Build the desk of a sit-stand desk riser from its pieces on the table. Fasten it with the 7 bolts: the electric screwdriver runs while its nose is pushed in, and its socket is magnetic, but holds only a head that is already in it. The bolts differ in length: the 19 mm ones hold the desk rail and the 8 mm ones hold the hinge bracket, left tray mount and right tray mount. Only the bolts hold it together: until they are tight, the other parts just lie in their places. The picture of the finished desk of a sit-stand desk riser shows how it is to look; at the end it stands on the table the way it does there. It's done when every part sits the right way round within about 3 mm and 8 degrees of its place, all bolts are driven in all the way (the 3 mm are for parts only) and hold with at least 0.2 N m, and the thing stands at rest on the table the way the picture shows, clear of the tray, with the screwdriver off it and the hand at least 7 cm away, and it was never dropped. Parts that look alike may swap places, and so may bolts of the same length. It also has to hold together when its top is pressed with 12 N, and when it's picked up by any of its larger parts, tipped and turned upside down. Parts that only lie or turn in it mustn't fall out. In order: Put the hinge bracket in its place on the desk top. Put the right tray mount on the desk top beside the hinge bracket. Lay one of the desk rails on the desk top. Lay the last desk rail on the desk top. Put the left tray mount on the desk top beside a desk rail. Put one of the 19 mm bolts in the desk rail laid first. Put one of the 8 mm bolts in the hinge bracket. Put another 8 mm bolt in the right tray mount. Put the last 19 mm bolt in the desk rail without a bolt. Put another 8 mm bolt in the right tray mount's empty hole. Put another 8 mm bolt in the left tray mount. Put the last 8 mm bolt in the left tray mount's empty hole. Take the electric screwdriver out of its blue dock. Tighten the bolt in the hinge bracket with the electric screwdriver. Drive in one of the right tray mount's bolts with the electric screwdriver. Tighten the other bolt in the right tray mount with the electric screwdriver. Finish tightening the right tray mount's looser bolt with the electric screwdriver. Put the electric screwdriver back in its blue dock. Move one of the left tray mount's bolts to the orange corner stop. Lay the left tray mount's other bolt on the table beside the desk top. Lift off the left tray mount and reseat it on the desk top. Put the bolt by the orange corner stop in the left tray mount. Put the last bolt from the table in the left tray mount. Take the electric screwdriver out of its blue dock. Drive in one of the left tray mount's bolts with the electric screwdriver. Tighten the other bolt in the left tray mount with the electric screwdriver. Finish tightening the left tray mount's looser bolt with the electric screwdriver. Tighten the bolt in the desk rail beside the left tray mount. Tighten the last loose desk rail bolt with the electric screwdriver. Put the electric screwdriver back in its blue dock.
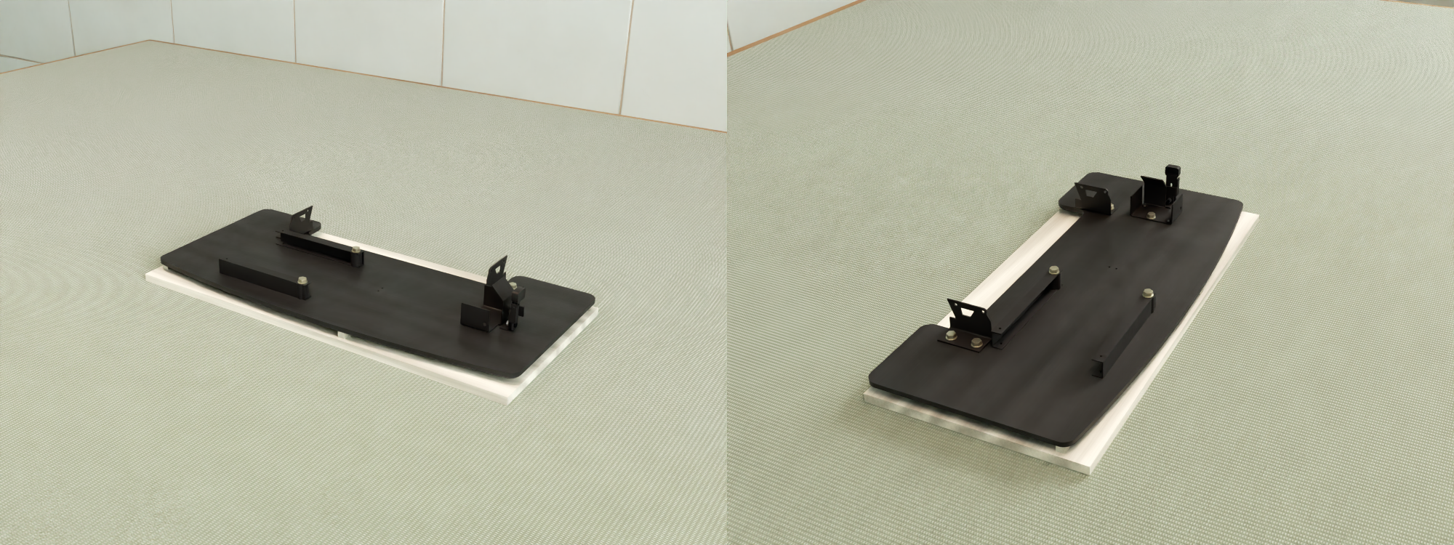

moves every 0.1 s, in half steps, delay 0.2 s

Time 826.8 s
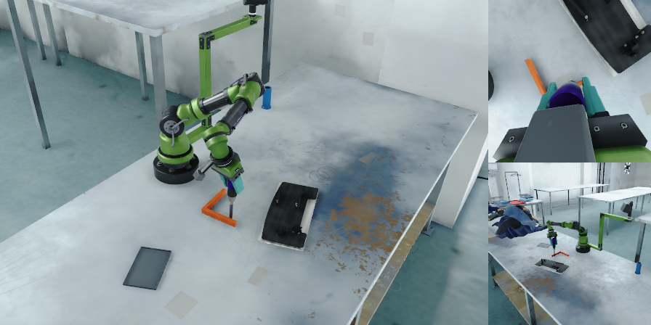C534 R495713535523594524571500430042e508654593

hold
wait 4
R500500500500500500490
hold
hold
hold
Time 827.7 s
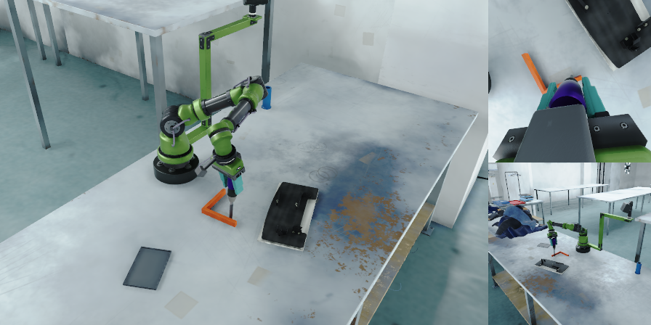C534 R495713535518597519571500430042e511658597

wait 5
R500498500
R500492500
R499482499
R499476499
R500472500
R500470500499500501500
